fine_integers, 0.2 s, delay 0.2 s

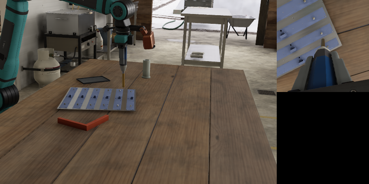R 709 -307 161, 3 12 -99, 26 96 12, 31. Base. Camera 712 -1942 502, 4 96 -29, 100 -3 3
70858,-30735,16122,4073,30991,1893,3133,0,0,0

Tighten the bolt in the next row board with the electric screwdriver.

70142,-29249,16250,3964,31172,107,0,-6,-19,0
